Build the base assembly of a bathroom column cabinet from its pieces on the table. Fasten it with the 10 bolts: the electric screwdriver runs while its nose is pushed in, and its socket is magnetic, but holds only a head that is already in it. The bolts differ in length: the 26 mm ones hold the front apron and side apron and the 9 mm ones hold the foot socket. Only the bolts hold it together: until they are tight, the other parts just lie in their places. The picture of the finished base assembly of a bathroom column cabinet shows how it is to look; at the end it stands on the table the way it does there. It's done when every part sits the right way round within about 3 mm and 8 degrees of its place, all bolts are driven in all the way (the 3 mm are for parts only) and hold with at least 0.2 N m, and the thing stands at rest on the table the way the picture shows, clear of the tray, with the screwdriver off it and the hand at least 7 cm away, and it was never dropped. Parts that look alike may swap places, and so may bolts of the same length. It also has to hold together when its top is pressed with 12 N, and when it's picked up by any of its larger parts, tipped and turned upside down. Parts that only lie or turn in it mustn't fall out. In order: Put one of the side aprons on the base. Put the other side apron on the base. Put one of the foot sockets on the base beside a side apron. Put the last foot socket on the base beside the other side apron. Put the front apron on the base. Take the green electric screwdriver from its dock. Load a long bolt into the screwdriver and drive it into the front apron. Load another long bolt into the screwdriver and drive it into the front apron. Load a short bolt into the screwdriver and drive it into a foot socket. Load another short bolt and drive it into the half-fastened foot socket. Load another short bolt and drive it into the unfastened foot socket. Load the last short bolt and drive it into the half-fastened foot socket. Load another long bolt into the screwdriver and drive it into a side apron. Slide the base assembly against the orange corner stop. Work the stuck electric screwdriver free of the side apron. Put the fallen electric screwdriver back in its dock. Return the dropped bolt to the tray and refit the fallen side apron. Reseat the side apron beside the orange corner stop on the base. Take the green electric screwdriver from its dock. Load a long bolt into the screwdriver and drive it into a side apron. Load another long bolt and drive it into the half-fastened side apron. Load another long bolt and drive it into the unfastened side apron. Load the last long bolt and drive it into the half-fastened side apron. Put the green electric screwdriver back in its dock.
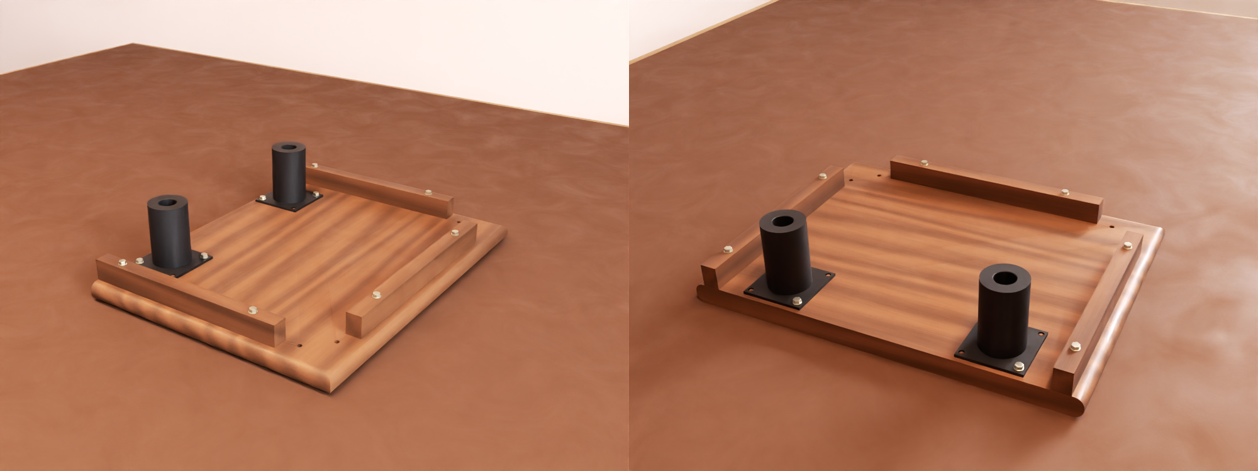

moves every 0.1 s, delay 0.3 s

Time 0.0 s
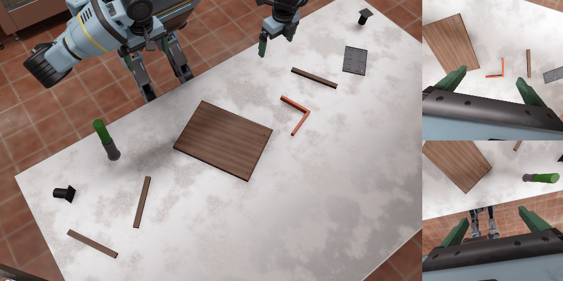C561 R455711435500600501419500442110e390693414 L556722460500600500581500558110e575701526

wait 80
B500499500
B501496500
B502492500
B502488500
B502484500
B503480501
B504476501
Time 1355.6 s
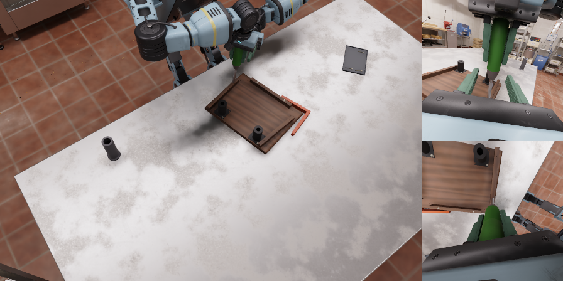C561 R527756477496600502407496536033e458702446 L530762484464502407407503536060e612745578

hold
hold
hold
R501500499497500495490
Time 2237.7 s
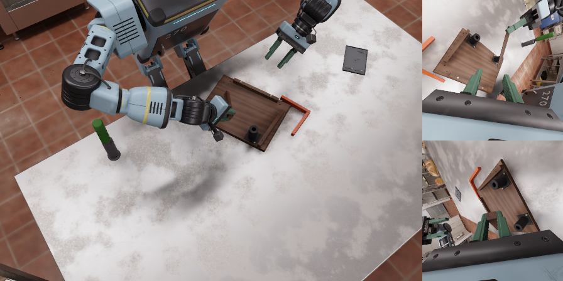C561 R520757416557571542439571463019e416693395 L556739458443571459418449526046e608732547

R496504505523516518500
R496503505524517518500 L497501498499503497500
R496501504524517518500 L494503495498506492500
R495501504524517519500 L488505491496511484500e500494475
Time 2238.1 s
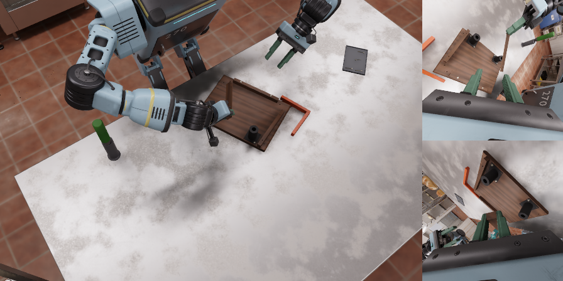C561 R518759418550569552420560497019e420693395 L556739458443571459418449526046e608732547

R495502504524516519500 L484507487494516477500
R496502504523516518500 L482508485494518474500
R497502504523516518500 L482509484494519472500
R497501504523517518500 L481507484493519471500
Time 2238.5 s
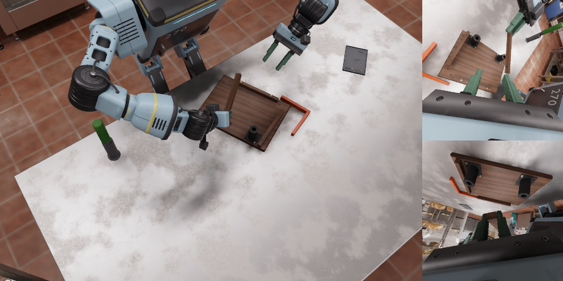C561 R517759420546562564411528536019e422694395 L552740455451579463415465539046e608730536

R497502504524517518500 L480506484493519472500
R498502503524517518500 L480505484493520472500
R499501503524517518500 L480506483493520472500
R498502502524517518500 L481506483493519472500
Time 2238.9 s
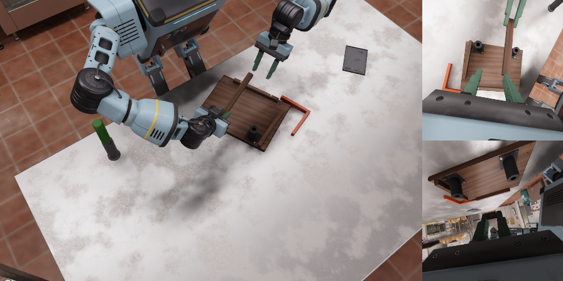C561 R515760421547550572422486561019e422697394 L544744448478591465424506564046e603725516

R498502502523516518500 L481505482493519472500
R498501502521515516500 L482504482493518474500
R498501501519513514500 L484504484494516478500
R499501501514510511500 L489504488496511484500
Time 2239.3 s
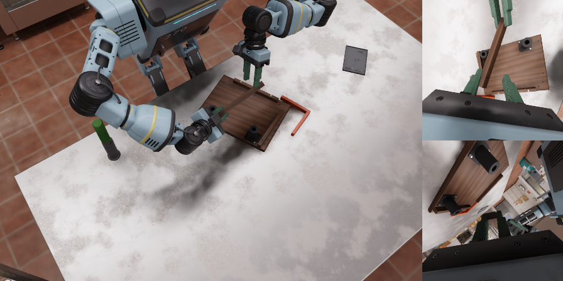C561 R514761422554537575449443564019e421699394 L535747440506591458457540581046e594718499

R499501501508506507500 L493502492497507490500
R500501501504503503500 L497501496499504495500
R500500500
L500500500500500500500
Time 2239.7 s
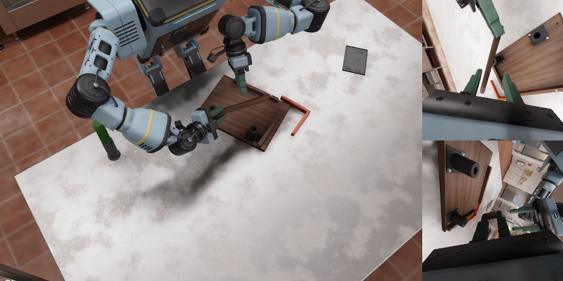C561 R513761423561529574474420554019e418700394 L529749434523583449489555583046e587714490

hold
hold
hold
hold
hold
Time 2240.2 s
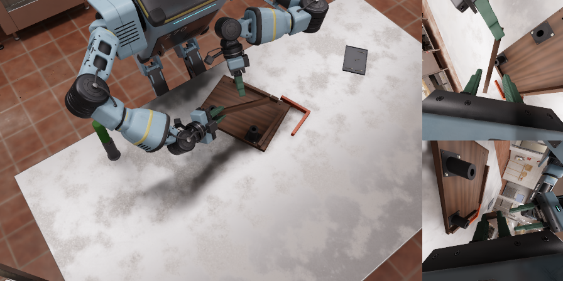C561 R513762423562529573476418552019e418700394 L529749433524582448492556583046e587714490

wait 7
L501503498
L501506495
L502512491
L503518487
L504518486
L504515487
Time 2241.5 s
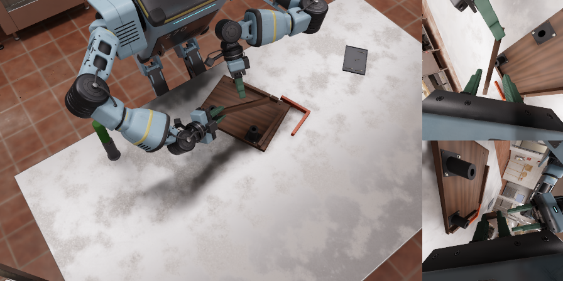C561 R513762423562529573476418552019e418700394 L529752431524582448492555583046e587715490

L503511491
L502506494
L501503497
hold
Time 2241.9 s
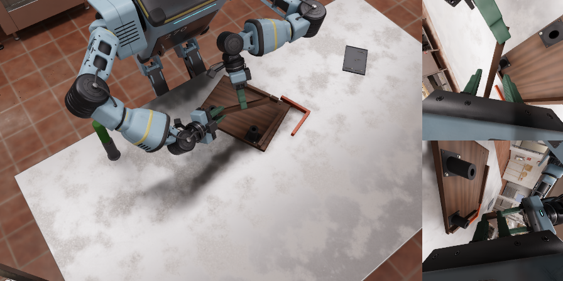C561 R513762423562529573476418552019e418700394 L531758425524582448492555583046e586719489

hold
L500500500500500500460
L500500500500500500460
L500500500500500500461
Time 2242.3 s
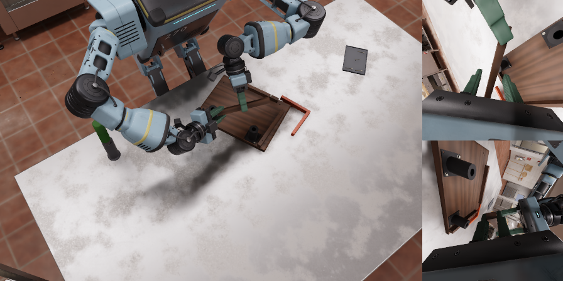C561 R513762423562529573476418552019e418700394 L531759425524582448492555583046e586719489

hold
hold
hold
hold
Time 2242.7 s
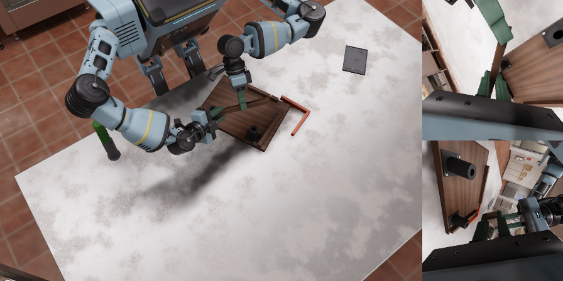C561 R513762423562529573476418552019e418700394 L531759425524582448492555583012e586719489

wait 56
R500500500500500500521
hold
hold
hold
R499499498
R495497494
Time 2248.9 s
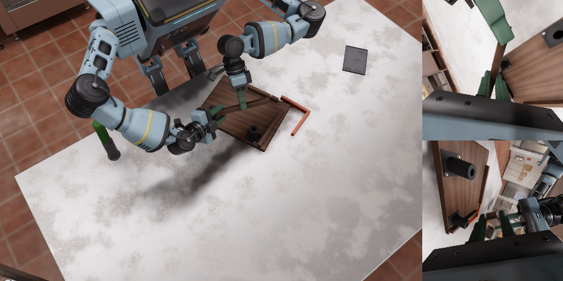C561 R513762423562529573476418552040e418700394 L531759424524582448492555583012e586719489

R489495488499499500500
R480492481498497499500
R475491479493491498500 L500498502
R473493482485482495500 L498495504501499500500
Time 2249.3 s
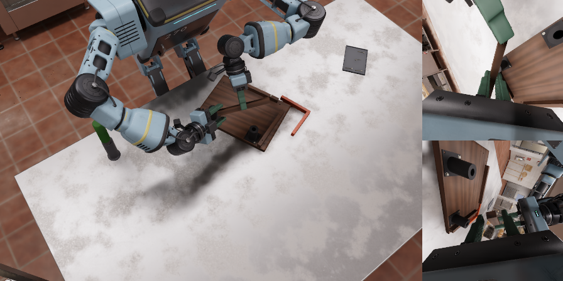C561 R512761421561529573476419553040e416699394 L531759425524582448492555583012e586719489

R475497488480475493500 L495497509503495502500
R478501492478472493500e508492501 L489505516506488507500
R480502493478472493500 L483512523509482511500e489503490
R480502493478472493500e504494501 L479518528511478512500e489493489
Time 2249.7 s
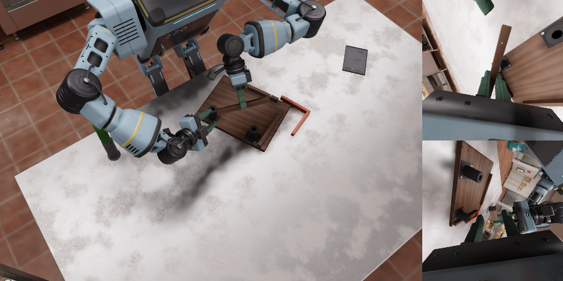C561 R501757413549538579460430559040e415694395 L531758426525582449491555583012e585719489

R480501493477472492500 L477521530512475513500e490488490
R479502492477472492500 L476522530512474514500e491495492
R480502491478472493500 L477522529512475514500
R480501490478472493500 L479522529511476514500
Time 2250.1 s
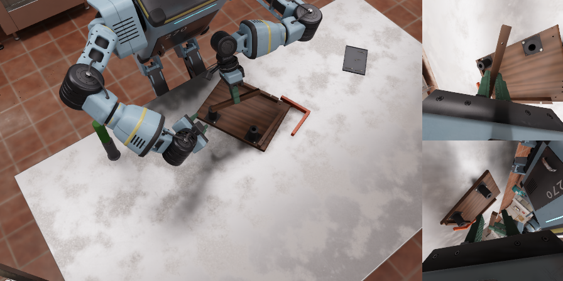C561 R492758409521561576429456555040e416691396 L523764437522592468459539582012e581717484

R481499489478473493500 L481519526510479513500
R481498487478473492500 L484515521508483510500
R482499487477472492500e483488507 L488511515506487507500
R484499487477473493500 L493507509504491505500
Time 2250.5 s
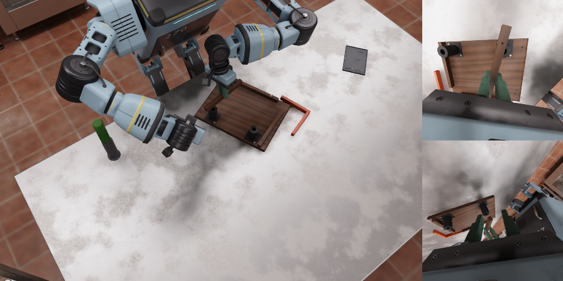C561 R483759405501583556406482529040e414683399 L513774449510599491425513564012e579726484

R485498488479474493500 L497504504503495503500
R486498490481476494500 L499502502
R490498493484481495500
R493499495489488496500
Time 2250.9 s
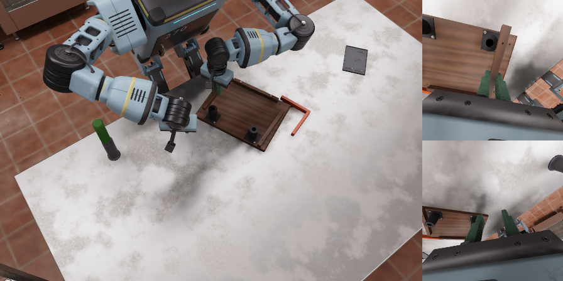C561 R475758400495597523400497491040e405678402 L508778455500600500414500550012e579731485

R496499497494493498500
hold
hold
hold
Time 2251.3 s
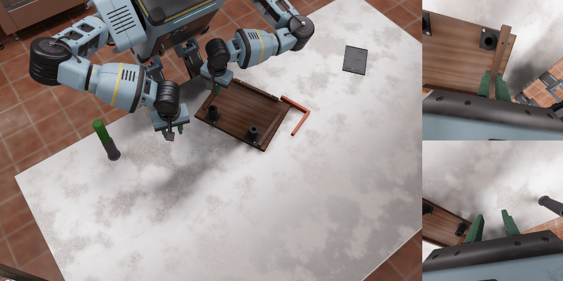C561 R471757397500600502406500467040e398677405 L508778455500600501413499550012e579731485

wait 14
L499501500
L497506501
L495511502
L494514503499500500500
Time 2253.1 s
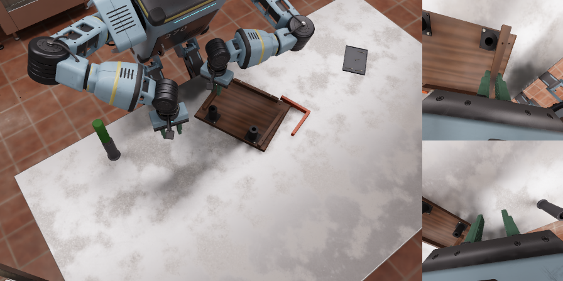C561 R471757397500600501406500465040e399677405 L508778455500600501413499550012e579731485

L493516504
L492517504
L493517504
L493517505
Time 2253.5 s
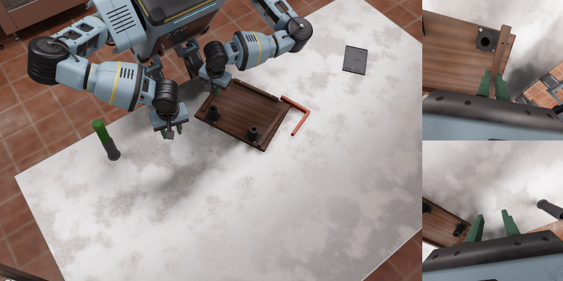C561 R471757397500600501406500465040e398677405 L506784456500600500413500550012e577735485

L494515505
L495511504
L497506502
hold
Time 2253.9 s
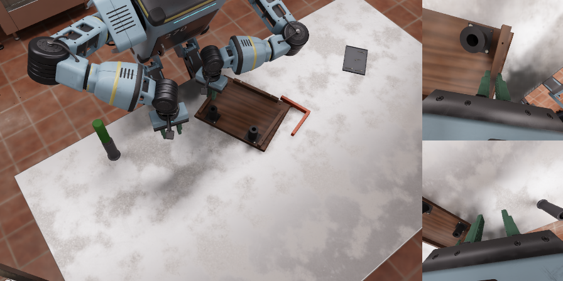C561 R471757397500600501406500465040e398677405 L502791458500600500413500550012e575739485

hold
hold
L500500500
hold
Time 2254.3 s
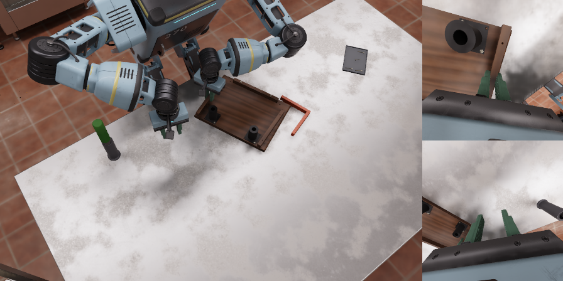C561 R471757397500600501406500465040e398677405 L501793459500600500413500550012e574740485

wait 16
L500501500
L500503500
L500504500
L500503500
L500503500
L500503500
L500503500
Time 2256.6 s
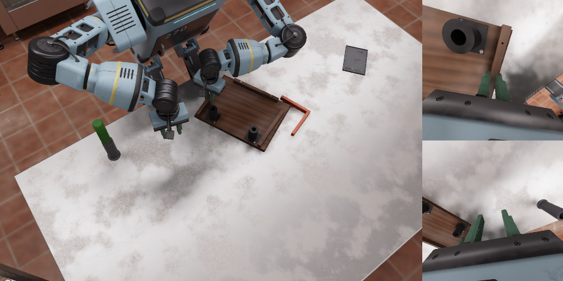C561 R471757397500600501406500465040e398677405 L501795459500600500413500550012e574741485

L500503500
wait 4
Le499507501
hold
hold
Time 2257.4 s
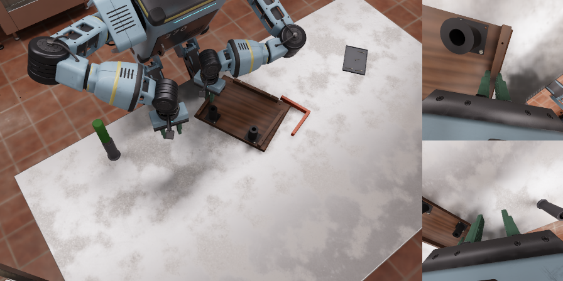C561 R471757397500600501406500465040e399677405 L501795459500600500413500550012e574741485

R500500499
hold
hold
hold
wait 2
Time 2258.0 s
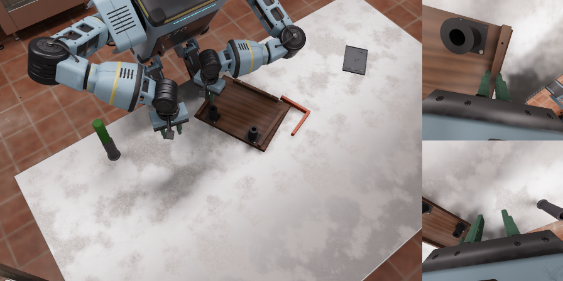C561 R471757397500600501406500465040e398678405 L501795459500600500413500550012e574743486

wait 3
L500503500500500500514
L500503500500500500512
L500500500500500500506
L500495500
L500491500500500500512
L500485500
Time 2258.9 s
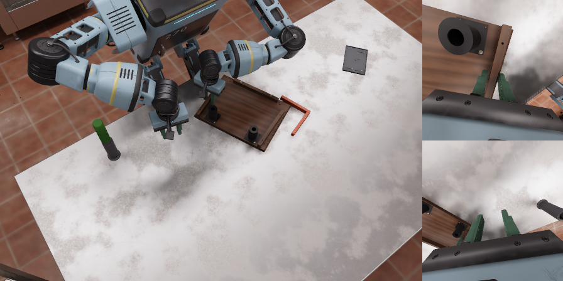C561 R471757396500600501406500465040e398678405 L501796459500600500413500550028e574743486

L500477499500500500506
L500475499
L499477500
L499483501
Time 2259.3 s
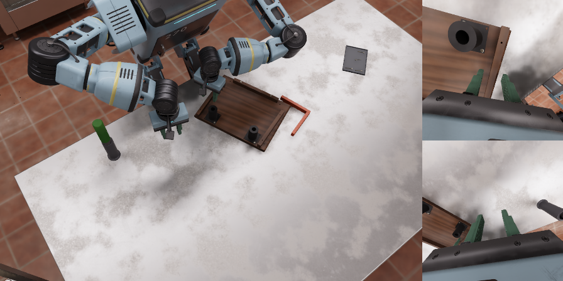C561 R471757396500600501406500465040e398678405 L501789459500600500413500550046e574740484

L500489500
L501494500
hold
hold
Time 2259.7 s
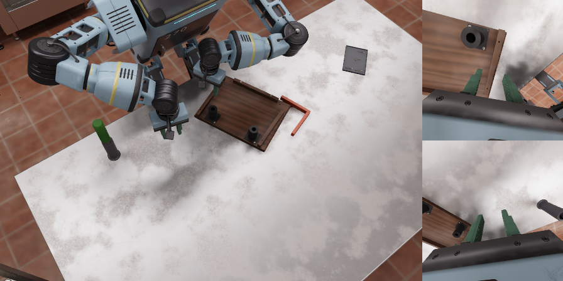C561 R471757396500600501406500465040e398678405 L501781459500600500413500550046e574736483

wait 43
L503500498
L507501495500500500497
L515502491500500500507
L522502486500501500505
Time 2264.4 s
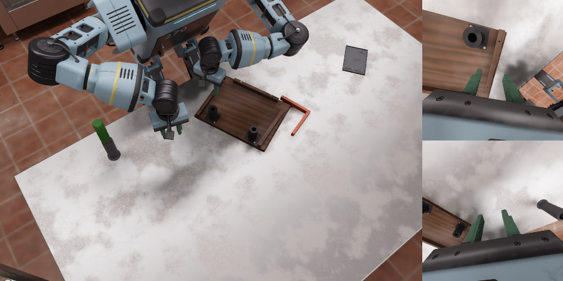C561 R471757396500600501406500465040e398678405 L502781459500600500414500550046e575735483

L530504481
L538507478500501500500
L541506475
L541503473500501500494
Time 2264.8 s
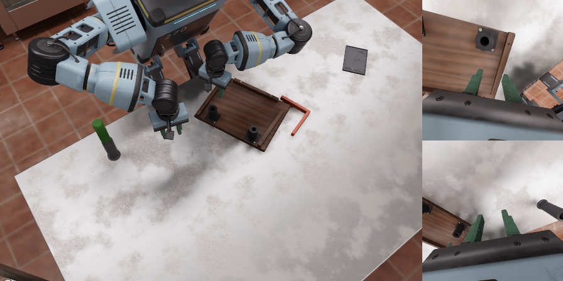C561 R471757396500600501406500465040e398678405 L509781454500600500414500551040e580734487

L542503474500502500500
L543506475
L543506475499501499500
L542504475499501499500
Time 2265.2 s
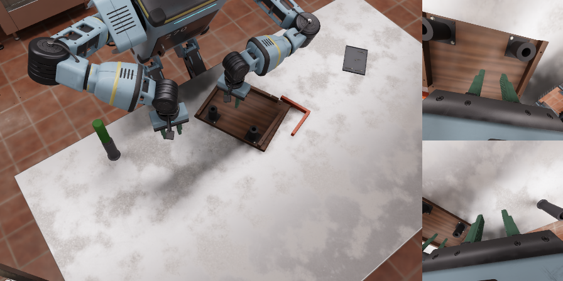C561 R471757396500600501406500465040e398678405 L527784443500600501415499552034e587733493

L538503478500501500500
L535503481500501500503
L529503485
L521502488
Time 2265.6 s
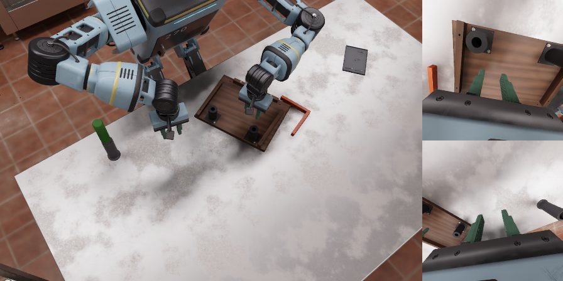C561 R471757396500600501406500465040e398678405 L546786432500600501416499554034e590731496

L515501491500501499495
L510500494
L505500497
L502500499
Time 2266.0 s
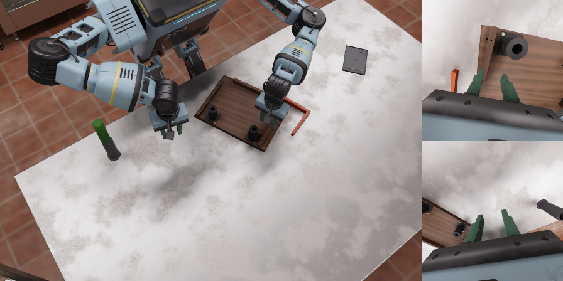C561 R471757396500600501406500465040e398678405 L558787426500600501416499555037e590730496

hold
hold
hold
hold
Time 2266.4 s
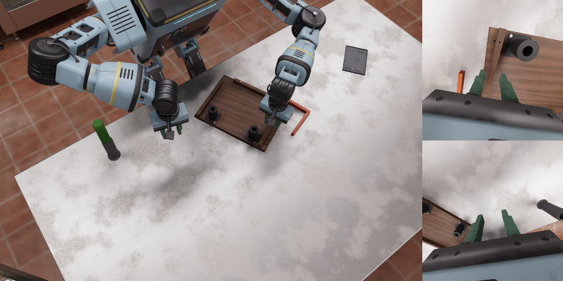C561 R471757396500600501406500465040e398678405 L560787425500600501417500555032e590730496

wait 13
L500502500
L500505500
L501510500
L501515499
L500516499
L500512500500501501500
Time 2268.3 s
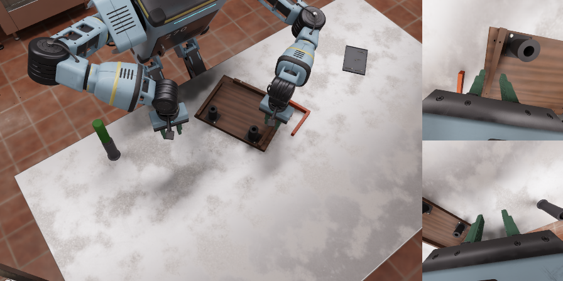C561 R471757396500600501406500465040e398678405 L560789425500600501417500555032e590731496

L500506500
hold
L500500499
L500500499500500500468
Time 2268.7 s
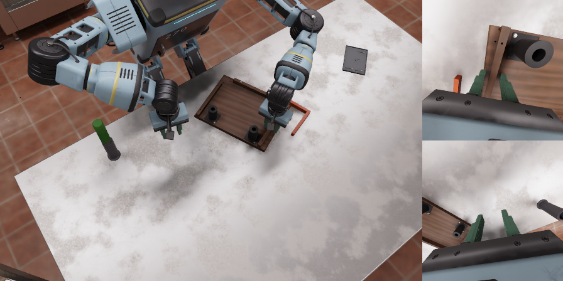C561 R471757396500600501406500465040e398678405 L560795425500600501417499556032e589734496

L500500500
hold
hold
hold
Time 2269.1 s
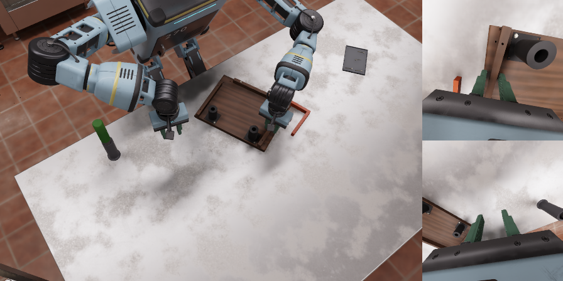C561 R471757396500600501406500465040e398678405 L560795425499600501417499556013e589734496

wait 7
L500499500
L500495500
L499490501499499500500
L498485502500496500500
L498484502500495500500
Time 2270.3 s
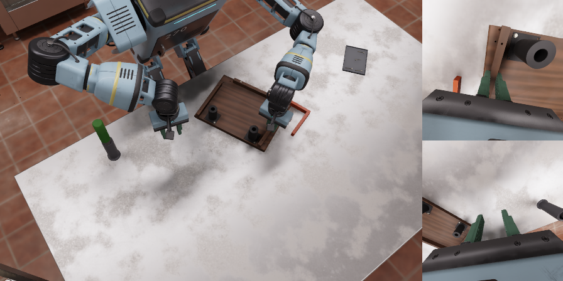C561 R471757396500600501406500465040e398678405 L560794425499600501417499556012e589733496

L498489501500496500500
L498494501
hold
hold
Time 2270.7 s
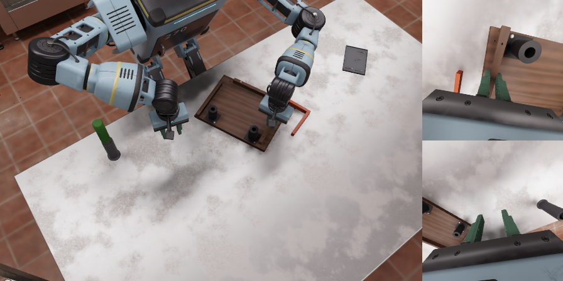C561 R471757396500600501406500465040e398678405 L559788425499600500414499551012e590731496

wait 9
L500500500500499500500
hold
hold
hold
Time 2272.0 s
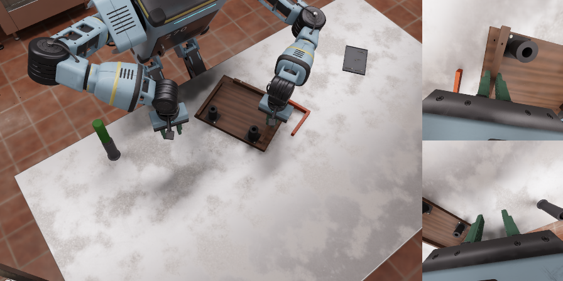C561 R471757396500600501406500465040e398678405 L559787425499600501414499550012e590731496

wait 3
L501501500
L502504498
L503508497
L504511496
L505511497500500499500
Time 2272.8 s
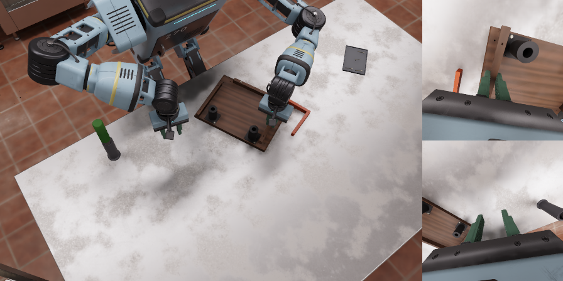C561 R471757396500600501406500465040e398678405 L560788425499600501413499550012e590731496

L504508499
L502504500
L501502500
hold
